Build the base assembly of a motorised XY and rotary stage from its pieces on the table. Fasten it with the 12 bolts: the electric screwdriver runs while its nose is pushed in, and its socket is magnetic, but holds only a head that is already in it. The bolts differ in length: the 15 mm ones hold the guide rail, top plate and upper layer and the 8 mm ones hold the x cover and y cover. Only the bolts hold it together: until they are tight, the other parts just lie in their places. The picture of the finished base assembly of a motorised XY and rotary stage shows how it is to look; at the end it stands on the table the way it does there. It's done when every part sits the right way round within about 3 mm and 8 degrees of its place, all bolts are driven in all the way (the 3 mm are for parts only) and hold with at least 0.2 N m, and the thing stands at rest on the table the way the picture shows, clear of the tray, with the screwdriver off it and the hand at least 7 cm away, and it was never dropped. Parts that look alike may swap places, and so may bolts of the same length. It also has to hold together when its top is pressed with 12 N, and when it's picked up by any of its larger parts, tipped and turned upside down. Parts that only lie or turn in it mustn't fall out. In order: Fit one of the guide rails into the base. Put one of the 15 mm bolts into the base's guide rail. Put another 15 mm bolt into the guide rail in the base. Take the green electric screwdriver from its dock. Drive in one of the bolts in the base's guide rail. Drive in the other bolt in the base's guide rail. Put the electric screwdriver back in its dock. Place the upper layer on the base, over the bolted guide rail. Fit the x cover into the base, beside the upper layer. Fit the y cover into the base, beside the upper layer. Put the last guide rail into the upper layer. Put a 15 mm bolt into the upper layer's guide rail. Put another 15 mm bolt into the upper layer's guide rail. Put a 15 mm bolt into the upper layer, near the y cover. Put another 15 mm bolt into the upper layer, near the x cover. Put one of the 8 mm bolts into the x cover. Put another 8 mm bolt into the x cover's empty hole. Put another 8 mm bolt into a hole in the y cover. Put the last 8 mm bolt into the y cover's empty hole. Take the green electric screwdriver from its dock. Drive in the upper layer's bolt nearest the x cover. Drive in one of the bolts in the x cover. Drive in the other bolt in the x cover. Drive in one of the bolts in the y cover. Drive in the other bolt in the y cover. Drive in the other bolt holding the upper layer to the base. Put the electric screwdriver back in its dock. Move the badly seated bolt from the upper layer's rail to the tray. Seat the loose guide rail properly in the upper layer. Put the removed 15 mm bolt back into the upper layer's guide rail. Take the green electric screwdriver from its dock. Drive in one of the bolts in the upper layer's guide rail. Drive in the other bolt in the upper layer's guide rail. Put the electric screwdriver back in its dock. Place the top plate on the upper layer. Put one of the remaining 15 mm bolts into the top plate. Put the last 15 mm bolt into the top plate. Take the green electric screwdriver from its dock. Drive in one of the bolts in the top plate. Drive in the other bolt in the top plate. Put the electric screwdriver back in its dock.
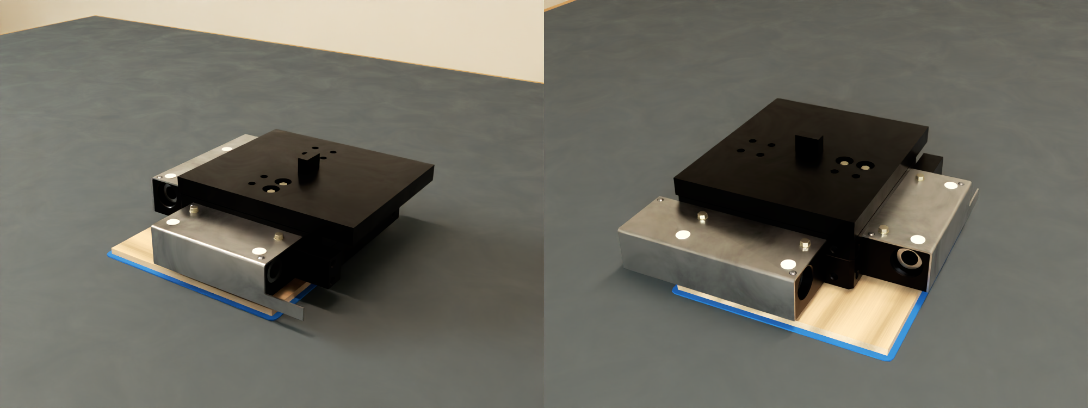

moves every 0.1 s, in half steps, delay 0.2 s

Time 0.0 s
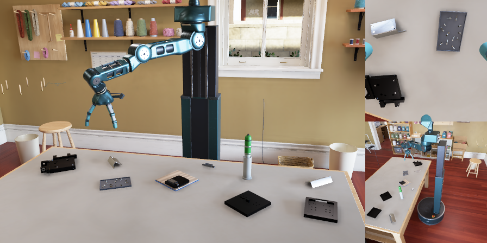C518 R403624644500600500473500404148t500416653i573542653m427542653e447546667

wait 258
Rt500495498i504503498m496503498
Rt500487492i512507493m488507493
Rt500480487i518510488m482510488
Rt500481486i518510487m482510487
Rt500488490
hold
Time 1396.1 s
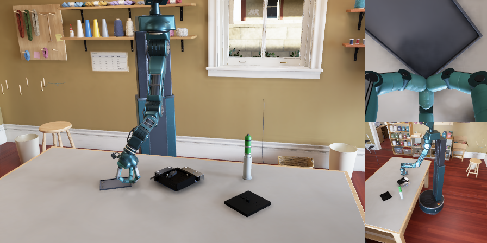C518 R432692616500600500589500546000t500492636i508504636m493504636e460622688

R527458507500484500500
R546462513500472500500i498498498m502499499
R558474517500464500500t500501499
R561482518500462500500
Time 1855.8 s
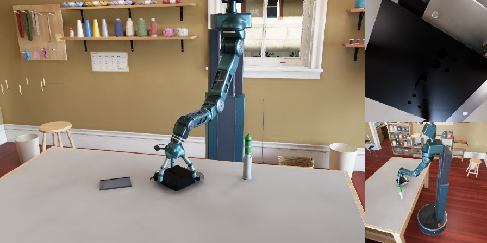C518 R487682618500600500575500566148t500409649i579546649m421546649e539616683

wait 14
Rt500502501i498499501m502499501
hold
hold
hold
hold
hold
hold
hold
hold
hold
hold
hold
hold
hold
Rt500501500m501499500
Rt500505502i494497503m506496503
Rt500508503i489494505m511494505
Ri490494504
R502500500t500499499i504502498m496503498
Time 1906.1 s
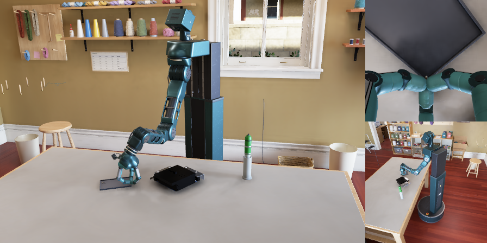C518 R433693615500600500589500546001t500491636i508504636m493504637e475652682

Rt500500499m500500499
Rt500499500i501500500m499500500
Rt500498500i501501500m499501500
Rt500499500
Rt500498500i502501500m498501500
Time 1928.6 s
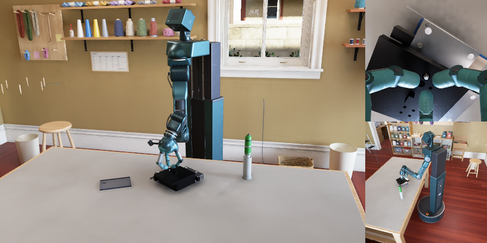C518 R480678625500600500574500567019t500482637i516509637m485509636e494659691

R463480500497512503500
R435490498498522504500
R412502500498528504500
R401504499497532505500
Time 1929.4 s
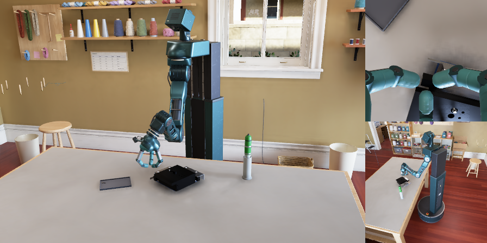C518 R455676625495600497590505544019t500482637i516509637m485509636e486657687

R400514497495532507500
R400516497497532508500
R401518499497532508500
R402520498495532507500
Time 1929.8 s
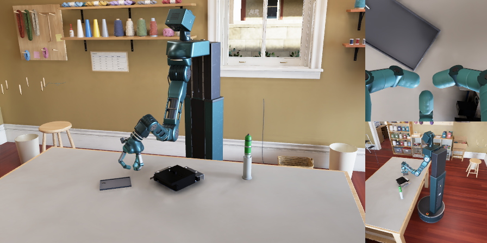C518 R433679624491599496597510521019t500482637i516509637m485509636e479654685

R402524498495532507500
R402524498495532507500
R410526497495530507500
R421528497495526507500
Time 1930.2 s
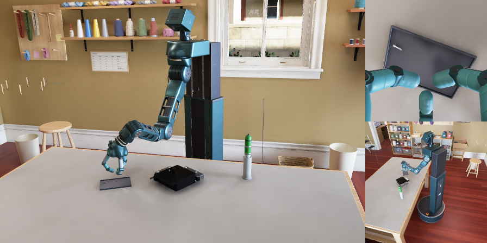C518 R413683624486599497599514498019t500482637i516509637m485509636e470650681

R445532498497518505500
R469534498498510504500
R489528499
hold
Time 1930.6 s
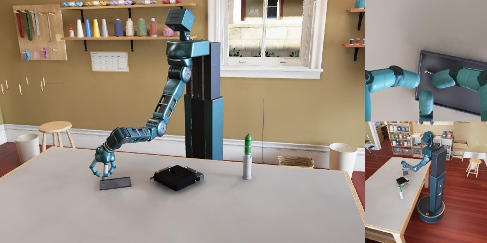C518 R398689624482598497597517482019t500482637i516509637m485509636e462643677

hold
R502500499
hold
hold
R500500500
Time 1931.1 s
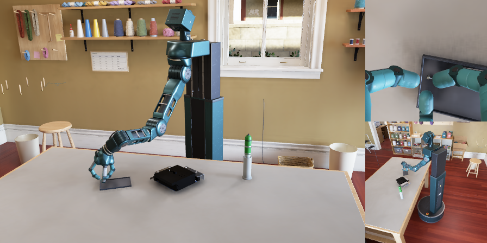C518 R398692624481598497596518481019t500482637i516509637m485509636e462643677

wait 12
R500502500t500504500i496498500m504498500
R500506500t500503499i497498498m502499499
R501512502t500503499i496498498m503498498
R501514502t500502499i497498498m503498498
R500514500t500502499
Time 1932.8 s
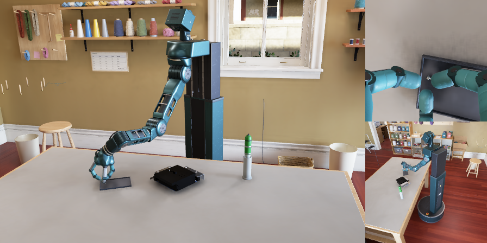C518 R398693623481598497596518481014t500485636i513508636m487508636e462643677

R500512500
R500510500t500501500
Rt500501500
Rt500501500
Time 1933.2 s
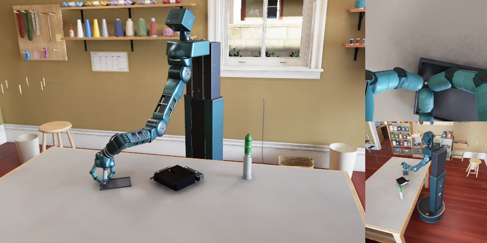C518 R398695624481598497596518481008t500487635i511506635m489506634e462643677

Rt500500501i501500502m499500502
Ri500500501m500500501
Rt500501500i498499500m501499500
Rt500502499i498499499m502499499
hold
Ri499499499m502499499
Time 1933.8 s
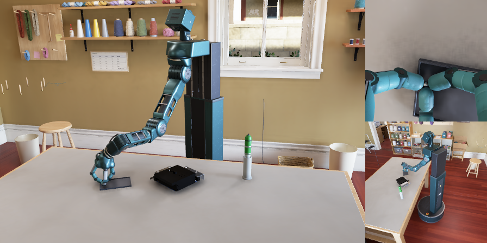C518 R398696624481598497596518481008t500487636i510506635m489506635e462643677

Rt500501500
hold
Rt500501500
Ri498499500
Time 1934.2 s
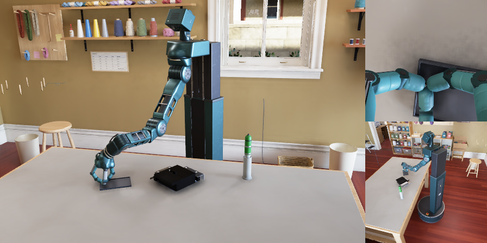C518 R398696624481598497596518481005t500489635i509505635m491505635e462643677

hold
hold
Ri498499499
Rt500501500m502499500
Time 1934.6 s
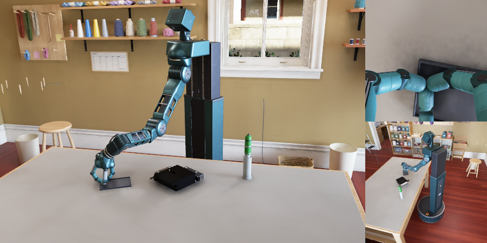C518 R398696624481598497596518481004t500490635i509505636m491505635e462643677

hold
hold
Rt500501500i499499499
hold
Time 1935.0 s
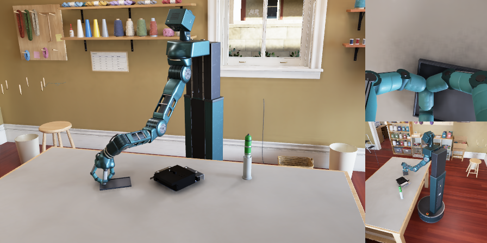C518 R398696624481598497596518481002t500491635i508505635m492505635e462643677

Rm502499499
R506500498
R513498497i498499499
R517498496
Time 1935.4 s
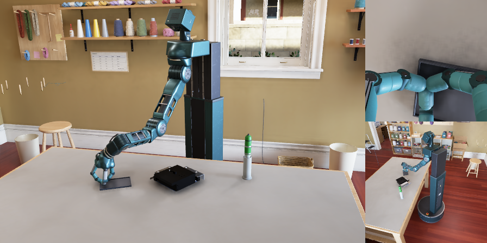C518 R398696624481598497596518481001t500491635i508505635m492505635e462643677

R514500495
R516500494
R516500494
R516498494
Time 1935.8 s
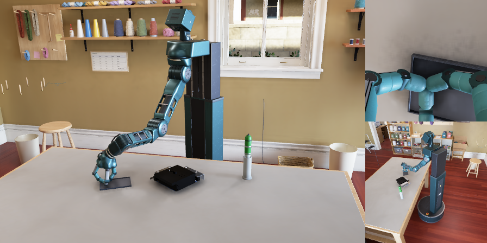C518 R401696623481598497596518481001t500491636i508505635m492505635e464644677

R516498497
R511500498
hold
R500502500i499500500m501500500
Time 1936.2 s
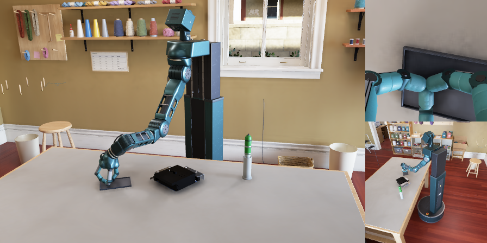C518 R404696622481598497596518481001t500491636i508505635m492505635e465645677

Rt500499500i501500500m499500500
Ri501501500m499501500
Rt500497500i502501500m498501500
Rt500496500i504502500m497502500
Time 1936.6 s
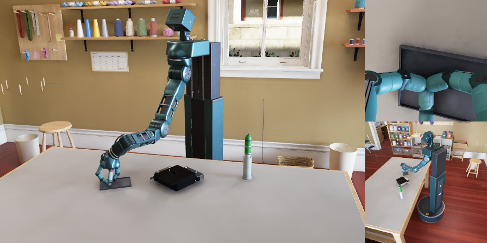C518 R404696622481598497596518481002t500491636i508505636m492505636e466645677

Rt500497501i503502501m497502501
Rt500498501
Rt500498501i502501501m498501501
R500496500
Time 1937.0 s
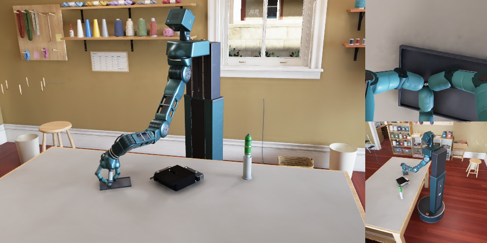C518 R404696622481598497596518481009t500487636i511506636m489506636e466645677

R502492499
R502484499t500494500i506503500m494503500
R500478500t500493500i507504500m493504500
R500482500
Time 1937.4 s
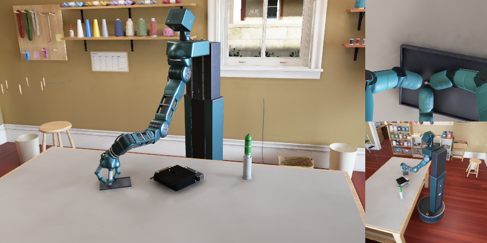C518 R405695621481598497597518481013t500485637i513507637m487507637e466645677

R500492500
R500498500
hold
hold
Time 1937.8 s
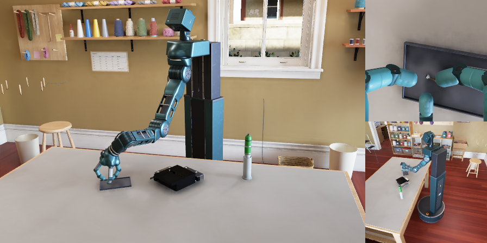C518 R405692621481598497597518481027t500478637i519511637m481511637e466645677

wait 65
R500498503
R495488512
R485480529499500498500i499500500
R474480555498500494500
R464484577496500493500m501500500
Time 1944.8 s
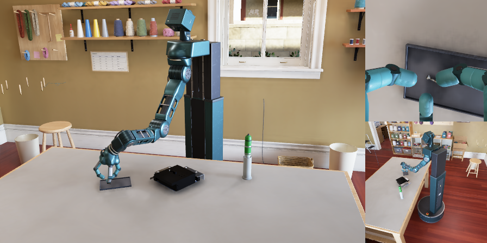C518 R404691623481598497596518481028t500478637i519511637m481511637e466645677

R458484589496500493500t500501500
R455484592496500493500
R454484593496500493500i499500500
R454484593496500493500m501500500
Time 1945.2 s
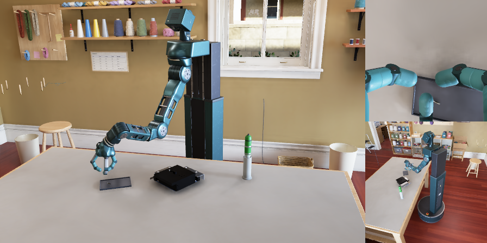C518 R397687638486599494597513480026t500478637i519511636m481511636e463650686

R454484593496500493500
R455486595496500493500
R455486595496498493500t500502498i497498498m503498498
R455486595496498493500t500505498i494497497m506497497
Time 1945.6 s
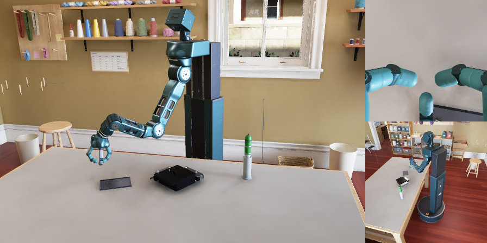C518 R387684657491599491598507480025t500479637i518511636m482511636e458653696

R455484595496500493500t500506497i493496496m507496496
R455484595496500493500t500503499i496498498m504498498
R454482593495500494500t500498502i503502503m497502503
R454484593495500494500
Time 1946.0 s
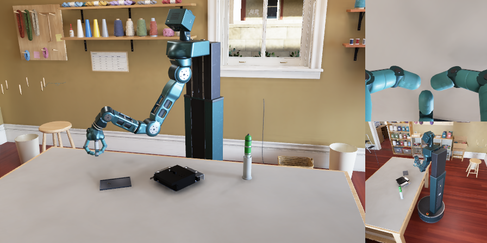C518 R378681677497599488598501481013t500484634i513507633m488507633e452653705

R455484595496500493500
R455484592496500493500
R457484588496500493500
R462486578496500493500
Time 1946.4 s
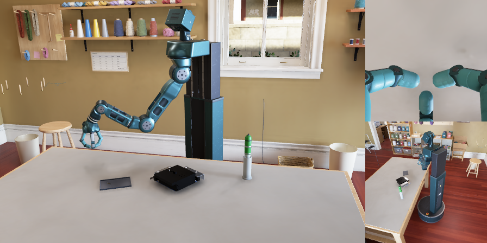C518 R369678696502599485598495481020t500481636i516509637m484509637e444649714

R472490559
R480492541499500498500
R490496519
hold
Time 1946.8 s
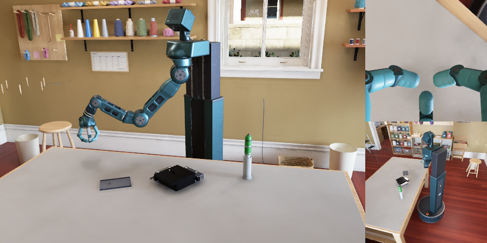C518 R362675711506598482598490481021t500481636i516509637m484509637e436644722

hold
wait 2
R501500502 B498500497
R498500510500502500500 B492500489
R497500527500504500500 B483500476
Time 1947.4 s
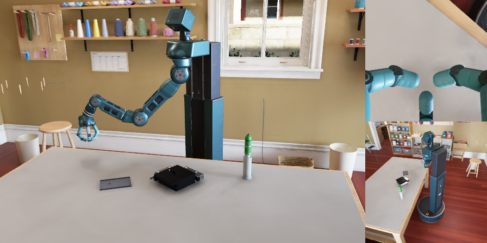C518 R361675712506598482598491481021t500481636i516509637m484509637e435643723

R494498548500508500500 B474501463
R496496564499512501500 B465502450
R498496566499512501500 B458502440
R500498561500510500500 B451503433
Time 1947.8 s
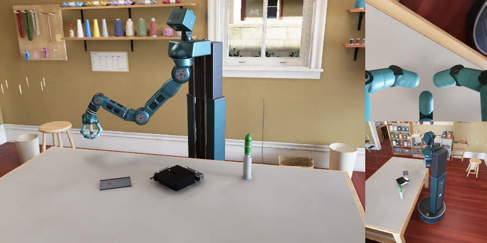C518 R364675729505598482596490473021t500481636i516509637m484509637e439643733

R502498549500508500500 B447504426
R505498542500508500500 B443504421
R506498533499506502500 B441504420
R506498520500504500500 B440504419
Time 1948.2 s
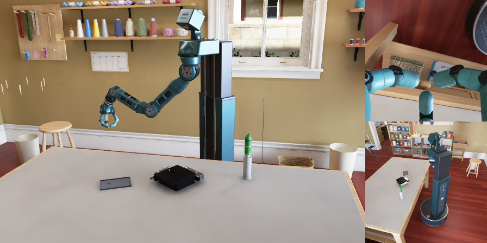C518 R380675781500598481586490449021t500481636i516509637m484509637e453642764

R506498510 B442505419
R502500501 B445504423
R496500490 B449504430
R487500475502496501500 B454503438
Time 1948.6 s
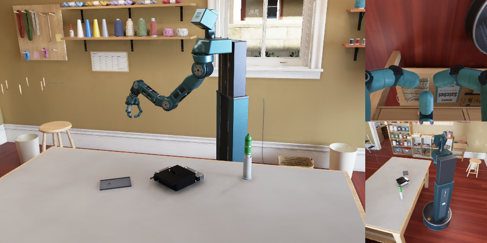C518 R413675829495598481569490429021t500481636i516509637m484509637e480641794

R482500466502494501500 B461502447
R475502457500492500500 B469502459
R470500453500490500500 B478501469
R468502450500490500500 B487501482
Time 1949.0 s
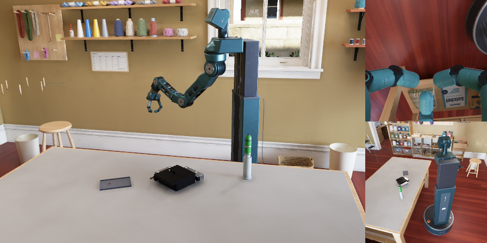C518 R444675854491598483557491418021t500481636i516509637m484509637e504642809

R463502446500488498500 B496501494
R466502449500490498500 B506501500
R475500462500492500500 B516501500
R485502480500496500500 B525501498
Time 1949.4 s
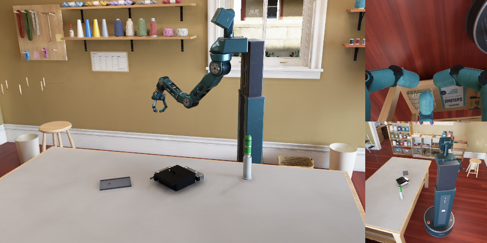C518 R450675853492598483558491419021t500481636i516509637m484509637e510643809

R493502495 B533500496
R498502502 B541500496
R501502504 B550500496
R498502500 B557500498
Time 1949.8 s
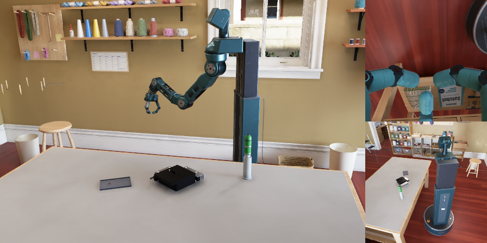C518 R437675846492598482561491422021t500481636i516509637m484509637e499643805

R494502497 B562500498
B567500499
R496500497 B570500499
B573500499
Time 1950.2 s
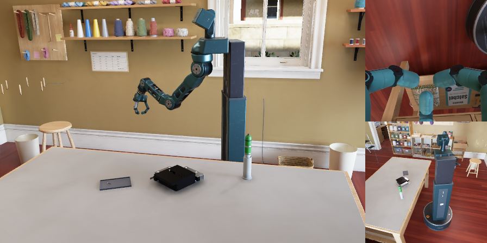C518 R415675845492598482561491421021t500481636i516509637m484509637e477643804

B575500500
B575500500
B574500500
B571500499
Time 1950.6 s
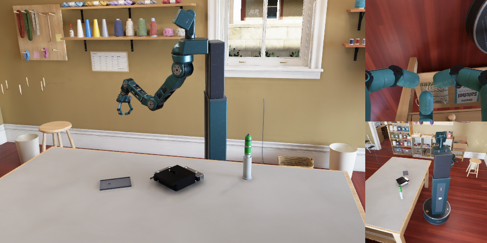C518 R385675842492598482561491421021t500481636i516509637m484509637e448643802

B569500499
B564500500
B558500500
B551500500
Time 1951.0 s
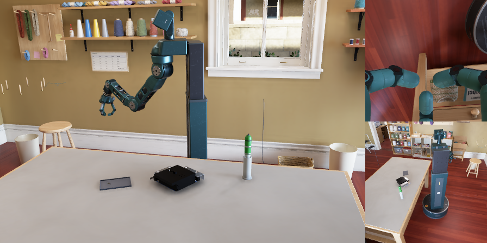C518 R355675840493598482561490421021t500481636i516509637m484509637e418643800

B545500500
B537500500
B528500500
B518500500
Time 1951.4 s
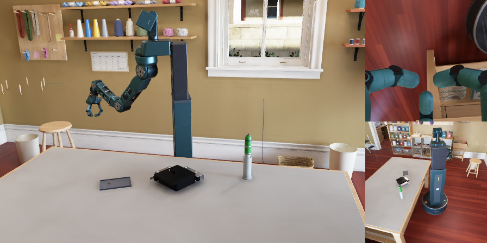C518 R333675838493598482561490421021t500481636i516509637m484509637e396643798

B509500500
R504498499500498500500 B503500503
R499498494 B500500508
R492498483500496500500 B499500516
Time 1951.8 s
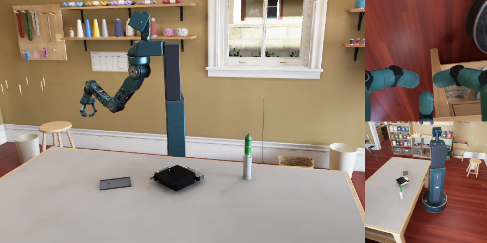C518 R325675838493598482561490421021t500481636i516509637m484509637e388643797

R485500476500494500500 B499500522
R484502471500494500500 B500500529
R485500471500494500500 B500500534
R487500471500494500500 B500500540
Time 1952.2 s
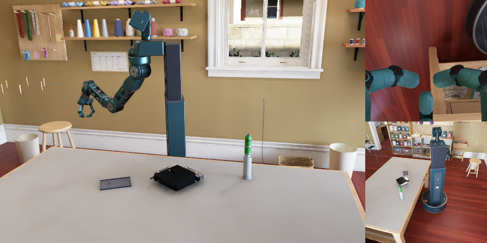C518 R322675831494598482566490425021t500481636i516509637m484509637e386643794

R489498473500494500500 B500500545
R490500473500496500500 B500500551
R491500473500496500500 B500500556
R492500472500494500500 B500500561
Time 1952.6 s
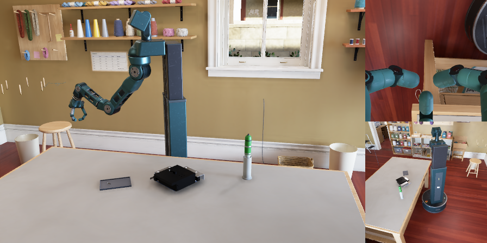C518 R313675810497598481576490436021t500481636i516509637m484509637e382644784

R494498475500494500500 B500500565
R496500474500494500500 B500500570
R498500477 B500500574
R501500478500496500500 B500500578
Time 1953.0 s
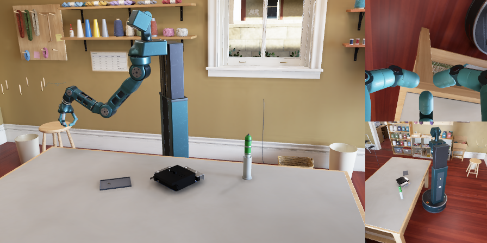C518 R306675780501598481588490453021t500481636i516509637m484509637e379644769

R501500479500496500500 B500500581
R503500482500496500500 B500500584
R502500484 B499500585
R503498487499498501500 B499500588
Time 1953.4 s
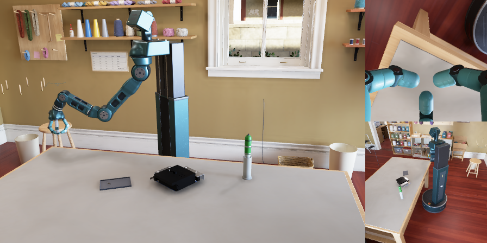C518 R306675742505598482597490476021t500481636i516509637m484509637e380644750

R504498487499496501500 B500500590
R505500490 B500500591
R504502492 B500500591
R502500496 B500500592
